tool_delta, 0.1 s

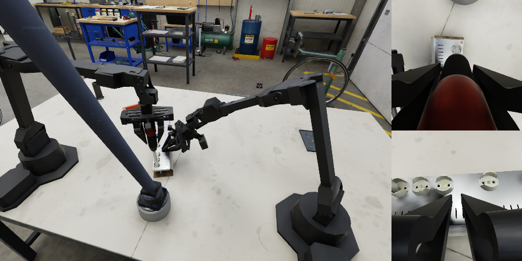R -115 519 565, -70 71 -9, -13 0 99, 9. L -137 409 489, 2 100 -1, -99 1 -14, 34. Camera 571, 0 60 80, 100 -1 0

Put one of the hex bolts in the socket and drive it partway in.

R500500500500500500499 L500500500500500500490
